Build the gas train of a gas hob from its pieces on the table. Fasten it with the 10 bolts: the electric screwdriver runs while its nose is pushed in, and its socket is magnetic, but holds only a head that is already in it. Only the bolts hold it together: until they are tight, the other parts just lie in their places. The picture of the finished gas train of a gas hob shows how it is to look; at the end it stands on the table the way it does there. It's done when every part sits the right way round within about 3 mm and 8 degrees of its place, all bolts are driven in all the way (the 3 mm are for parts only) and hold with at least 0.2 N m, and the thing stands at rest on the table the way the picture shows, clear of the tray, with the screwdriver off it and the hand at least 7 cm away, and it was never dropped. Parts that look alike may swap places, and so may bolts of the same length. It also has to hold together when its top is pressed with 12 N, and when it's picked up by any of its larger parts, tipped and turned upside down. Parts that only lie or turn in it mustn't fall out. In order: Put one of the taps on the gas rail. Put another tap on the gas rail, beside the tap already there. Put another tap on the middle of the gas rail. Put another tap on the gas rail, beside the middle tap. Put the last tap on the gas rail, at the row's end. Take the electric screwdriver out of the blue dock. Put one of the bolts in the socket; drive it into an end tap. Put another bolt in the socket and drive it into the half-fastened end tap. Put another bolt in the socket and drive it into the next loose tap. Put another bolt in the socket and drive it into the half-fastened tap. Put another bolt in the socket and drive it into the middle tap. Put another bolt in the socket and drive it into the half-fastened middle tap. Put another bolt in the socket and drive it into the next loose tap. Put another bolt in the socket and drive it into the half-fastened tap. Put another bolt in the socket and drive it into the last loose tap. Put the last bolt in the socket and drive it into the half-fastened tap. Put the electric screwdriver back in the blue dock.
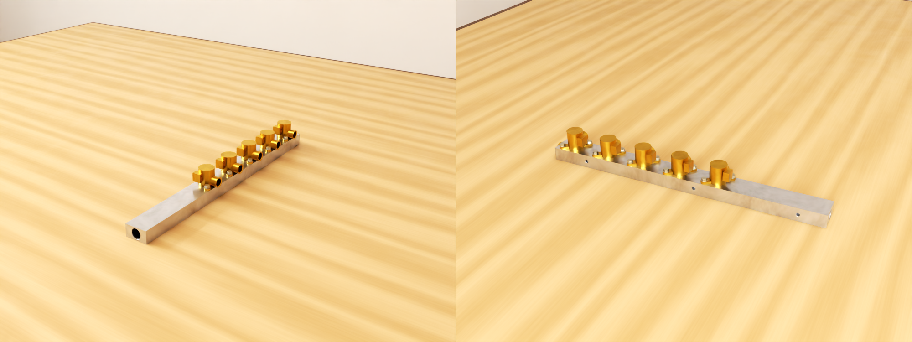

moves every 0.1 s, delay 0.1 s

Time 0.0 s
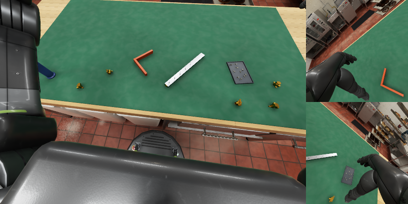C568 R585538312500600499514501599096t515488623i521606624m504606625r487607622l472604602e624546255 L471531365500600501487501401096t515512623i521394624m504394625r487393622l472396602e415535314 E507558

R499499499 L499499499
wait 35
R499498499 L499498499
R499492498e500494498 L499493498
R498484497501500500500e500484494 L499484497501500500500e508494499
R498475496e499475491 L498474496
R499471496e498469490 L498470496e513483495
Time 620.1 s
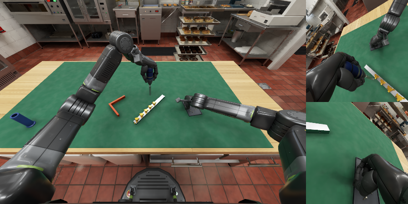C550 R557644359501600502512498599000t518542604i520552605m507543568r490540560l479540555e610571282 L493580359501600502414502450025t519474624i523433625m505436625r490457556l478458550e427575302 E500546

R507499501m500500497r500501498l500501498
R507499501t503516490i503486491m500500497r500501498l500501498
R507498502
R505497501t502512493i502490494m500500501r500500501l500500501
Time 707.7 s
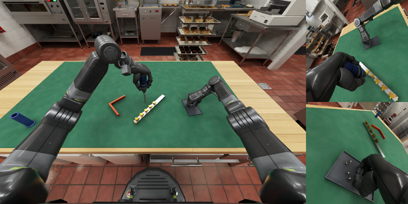C550 R568644361497600500401497485000t518540605i519554606m506544566r490541559l479541553e586582294 L486579343501600503414503450025t520474624i524433625m507436624r490457556l478458550e414579296 E500546

hold
hold
Rm500500501
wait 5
Re488509500
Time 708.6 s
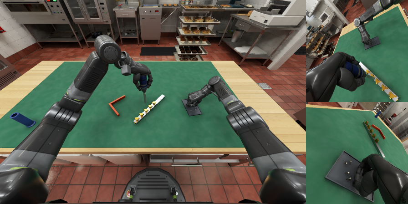C550 R568644361497600500401497485000t518541605i519554606m506544567r490542559l479541554e586582294 L486579343501600503414503450025t520474624i524433625m507436624r490457556l478458550e414579297 E500546

hold
R499500497t499502499
R499498497m500500499
R500493498r500500499
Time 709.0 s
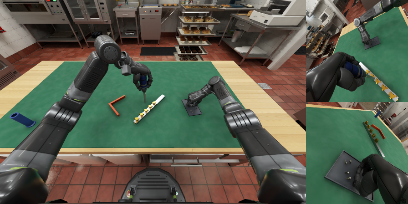C550 R568644360497600500401497485000t518540605i519554606m506544567r490542559l479541554e584585293 L486579343501600503414503450025t520474624i524433625m507436624r490457556l478458550e414579296 E500546

R500487498m500500498l500500499
R500480499t500501500i500498500m500500499
R498478499
R498479500
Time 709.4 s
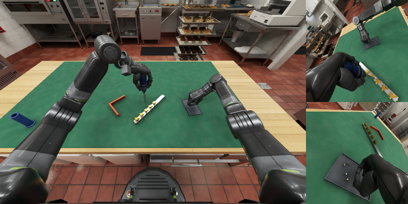C550 R568638360498600500401498485000t517540605i519554607m507544565r490542559l478541553e586585292 L486579343501600503414503450025t520474624i524433625m507436624r490457556l478458550e413579296 E500546

R499483499t501502499m500500501l500500501
R499489498
hold
R499498499
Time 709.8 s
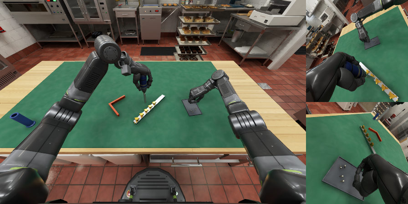C550 R568634360498600500401498485000t518540605i519553607m507544566r490542559l478541554e587585292 L486579343501600503414503450025t520474624i524433625m507436624r490457556l478458550e413579296 E500546

Ri500498499
hold
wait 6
R499498498
R497496497502501499500
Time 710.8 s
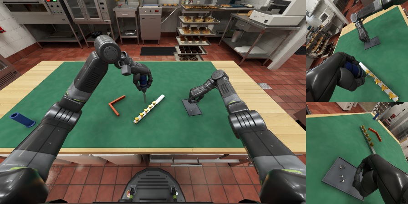C550 R568633360497600500401497485000t518540605i519553607m507544566r490542559l478541554e587585292 L486579343501600503414503450025t520474624i524433625m507436624r490457556l478458550e413579296 E500546

R494493496504502499500
R490490495507503498500
R487488494509504497500
R483486493511505497500
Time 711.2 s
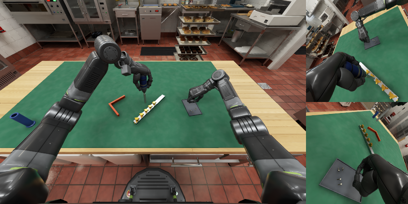C550 R565631359500600506401501488000t518540605i519553607m507544566r490542559l478541554e590588288 L486579343501600503414503450025t520474624i524433625m507436624r490457556l478458550e413579296 E500546

R480484492514506496500
R476481491516507495500
R472478489518509495500
R469476488520509495500
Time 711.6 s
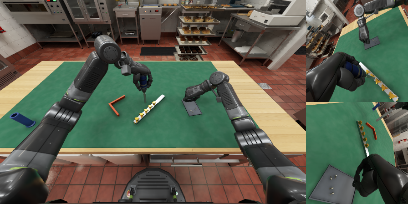C550 R556623357509595529400509500000t518540605i519553607m507544566r490542559l478541554e595598277 L486579343501600503414503450025t520474624i524433625m507436624r490457556l478458550e413579296 E500546

R467476488521509494500 L500497500
R466477490521509494500 L502496503500499500500
R465478492521509494500 L505493509500498500500
R466482494521509494500 L508489515500496500500
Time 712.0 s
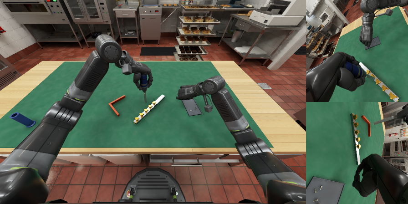C550 R543614354522582553403515517000t518540605i519553607m507544566r490542559l478541554e595604271 L487578345501600503414502448025t520474624i524433625m507436624r490457556l478458550e415578298 E500546

R466484496521510494500i501498498 L512485520501495500500
R466488499521510494500 L516482525501494500500
R466489502521509493500t500502500 L518479528500494500500
R465492505521509493500 L520478531500493500500
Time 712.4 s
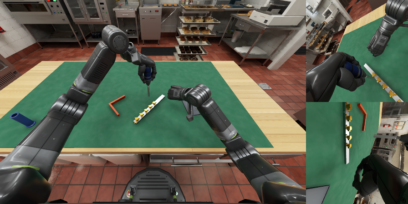C550 R530608355536562570407516534000t518541605i520553607m507544566r490542559l478541554e586610271 L493572355501600503419502442025t520474624i524433625m507436624r490457556l478458550e423570303 E500546

R465494507521510493500 L520479530501493500500
R464496508522510493500i500497499 L520479529501493500500
R465496509522510493500 L519480527501494500500
R467497511520509493500t500502499e470504506 L519481526501494500500
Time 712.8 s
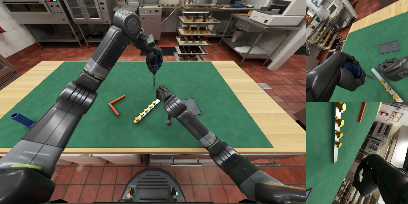C550 R517605358551536578414511550000t518541606i519553607m507544566r490542559l478541554e571616270 L501565367500600503424502435025t520474624i524433625m507436624r490457556l478458550e435560307 E500546

R470498512519508494500 L519482522501494500500
R476497513517507495500 L519485514501495500500
R481498512515506496500 L518490502501496500500
R485497511512505496500 L517494491
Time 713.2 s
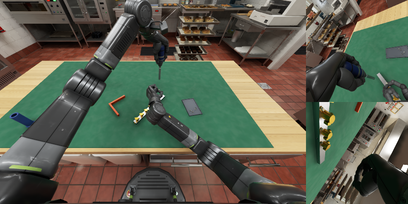C550 R507604363561514578421503561000t518541606i519553607m507544566r490542559l478541554e560616272 L508560373499600503429502430025t520474624i524433625m507436624r490457556l478458550e445552308 E500546

R489497509510504496500 L516498484
R493497507507503497500e492495506 L515501480
R497498505505502499500 L513501481
R500497504 L510499486
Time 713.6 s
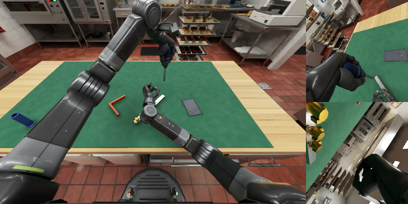C549 R507605370564503577423500564000t518541606i519553607m507544566r490542559l478541554e560617278 L518562371500600504430502429025t520474624i524433625m507436624r490457556l478458550e450555311 E500546

R501498502 L506498491
R502498501 L503498495
hold
hold
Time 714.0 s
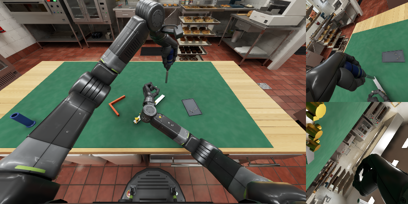C550 R504602368565503576424499565000t518541606i519553607m507544566r490542559l478541554e555615275 L516561365500600504429502429025t520474624i524433625m507436624r490457556l478458550e447555308 E500546

L499498499
hold
hold
Rt500503498
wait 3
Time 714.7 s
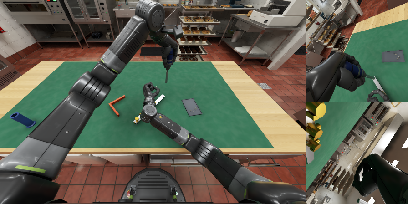C550 R504602368565503576424499565000t518541606i519553607m507544566r490542559l478541554e555615275 L516561365500600504429502429025t520474624i524433625m507436624r490457556l478458550e447555308 E500546

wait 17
L497498499
L492499500
L487501501500499500500
L483502502
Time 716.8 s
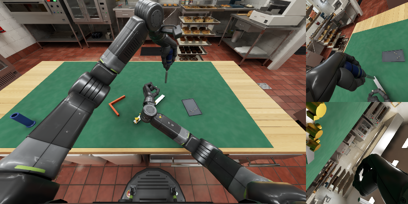C550 R504602368565503576424499565000t518541606i519553607m507544566r490542559l478541554e555615275 L514561365500600504429502429025t520474624i524433625m507436624r490457556l478458550e445556308 E500546

L478503503500500501500
L476503503500500501500
L479503502
L485502501
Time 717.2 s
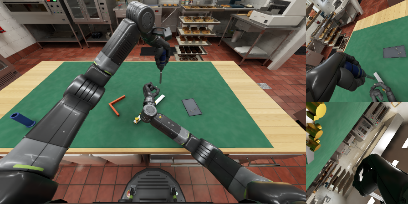C550 R504602368565503576424499565000t518541606i519553607m507544566r490542559l478541554e555615275 L507563367499600504430502429025t520474624i524433625m507436624r490457556l478458550e440558307 E500546

R500499499 L490502500
L495501499
L498500499
L499498499
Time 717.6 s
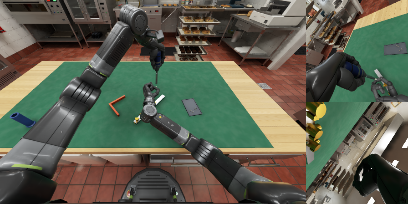C549 R508605372564503576424499564000t518541606i519553607m507544566r490542559l478541554e560617279 L506566371499600504430502428025t520474624i524433625m507436624r490457556l478458550e441562310 E500546

hold
hold
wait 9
Ri500498499
hold
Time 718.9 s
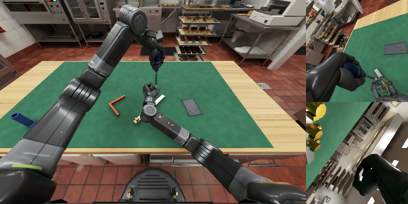C550 R504602368565503576424499565000t518541606i519553607m507544566r490542559l478541554e555615275 L502564367499600504430502429025t520474624i524433625m507436624r490457556l478458550e436560307 E500546

hold
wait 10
R500498499
R500496499
R499492499
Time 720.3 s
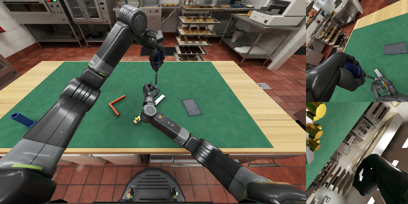C550 R504602368565503576424499565000t518541606i519553607m507544566r490542559l478541554e555615275 L502564367499600504430502429025t520474624i524433625m507436624r490457556l478458550e436560307 E500546

R499489499
R500488499
R500490499
R500492499
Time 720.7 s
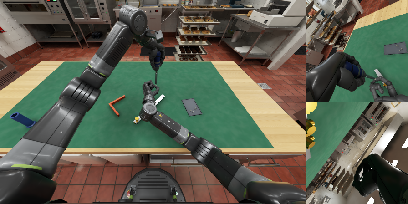C549 R507601372564503577423499564000t518541606i519553607m507544566r490542559l478541554e559616280 L505566371499600504430502428025t520474624i524433625m507436624r490457556l478458550e441562310 E500546

R500494499
R501495499
R501496499500500499500
hold
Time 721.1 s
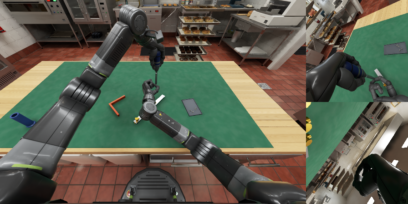C549 R507599372564503576424499564000t518541606i519553607m507544566r490542559l478541554e559616280 L505566371499600504430502428025t520474624i524433625m507436624r490457556l478458550e441561310 E500546

hold
R501498500 Li497517494
hold
hold
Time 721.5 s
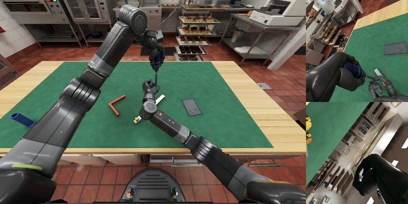C550 R504597368565502576424500565000t518541606i519553607m507544566r490542559l478541554e555613276 L502564367499600504430502429025t520474624i524433625m507436624r490457556l478458550e436559307 E500546

R500497499
hold
hold
hold
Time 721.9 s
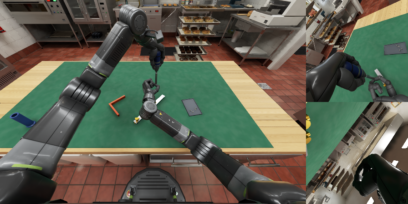C550 R504596368565502576424500565000t518541606i519553607m507544566r490542559l478541554e555613277 L502564367499600504430502429025t520474624i524433625m507436624r490457556l478458550e436560307 E500546

R500500499
R501501499
R501504499
R501506499
R500508499
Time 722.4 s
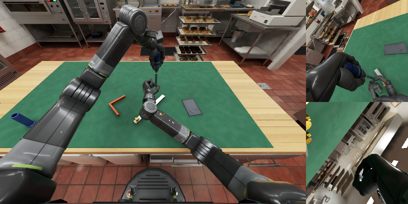C549 R508599372564502577423500564000t518541606i519554608m507544566r490542559l478541554e559616280 L505567371499600504430502428025t520474624i524433625m507436624r490457556l478458550e440562310 E500546

R500509499
R500509499
R500509499
R500497499
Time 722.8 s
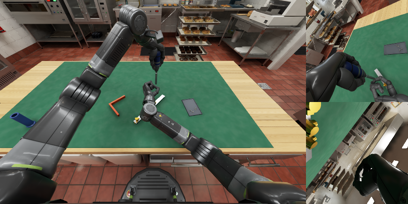C549 R508603372564502576424500564000t518542605i519553607m507544566r490542559l478541554e559617279 L505566371499600504430502428025t520474624i524433625m507436624r490457556l478458550e441562310 E500546

hold
hold
hold
hold
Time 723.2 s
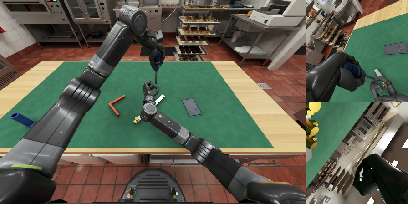C550 R504600368565502576424500565000t518542605i519553607m507544566r490542559l478541554e555614275 L502564367499600504430502429025t520474624i524433625m507436624r490457556l478458550e436560307 E500546

hold
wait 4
Lt499466487
hold
hold
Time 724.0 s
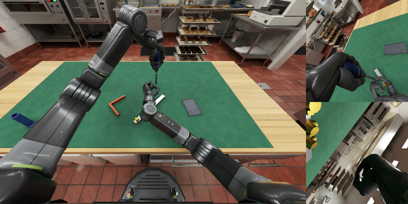C550 R504600368565502576424500565000t518542605i519553607m507544566r490542559l478541554e555614275 L502564367499600504430502429025t520474624i524433625m507436624r490457556l478458550e436560307 E500546

Lt500466487
hold
hold
hold
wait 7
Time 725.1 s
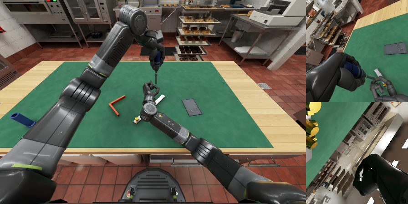C550 R504600368565502576424500565000t518542605i519553607m507544566r490542559l478541554e555614275 L502564367499600504430502429025t520474624i524433625m507436624r490457556l478458550e436560307 E500546

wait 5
Lt501466487
hold
hold
hold
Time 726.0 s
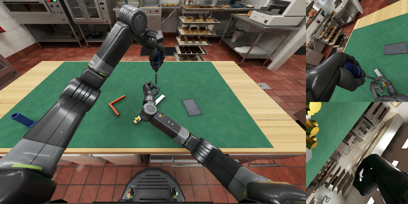C550 R504600368565502576424500565000t518542605i519553607m507544566r490542559l478541554e555614275 L502564367499600504430502429025t520474624i524433625m507436624r490457556l478458550e436560307 E500546

hold
hold
hold
hold
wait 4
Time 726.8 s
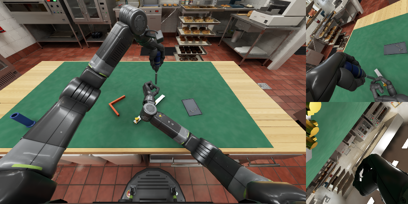C550 R504600368565502576424500565000t518542605i519553607m507544566r490542559l478541554e555614275 L502564367499600504430502429025t520474624i524433625m507436624r490457556l478458550e436560307 E500546

hold
hold
R498499495t501507496i501493496r500500501l501500500 Li498516495
R495499491t502513492i503488492r499500500
R495500484499500502500t503516489i504484489m500500499r500501499l500500499
